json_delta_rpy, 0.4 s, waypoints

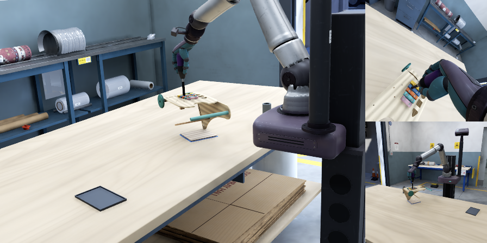R 655 -177 283, 0 1 -100, 96 -27 -1, 26, tips 16 25 124, 20 66 126, 4 65 125, -13 59 122, -28 61 109. Base. Camera -508 1315 622, 59 -75 -28, -80 -60 -6

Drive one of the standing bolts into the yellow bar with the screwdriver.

{"arm": {"position": {"x": -0.2, "y": -0.2, "z": 3.2}, "rotation": {"roll": 0.1, "pitch": -0.5, "yaw": -3.3}, "grip": 0.12, "thumb": {"thumb_x": 3.4, "thumb_y": 35.8, "thumb_z": -13.9}, "index": {"index_x": -0.5, "index_y": -22.0, "index_z": -8.2}, "middle": {"middle_x": 1.0, "middle_y": -11.0, "middle_z": -4.6}, "ring": {"ring_x": 0.0, "ring_y": -0.2, "ring_z": 0.0}, "little": {"little_x": 0.1, "little_y": 0.0, "little_z": 0.0}}, "base": {"forward": 0.0, "left": -0.2, "turn_left": 0.0}}
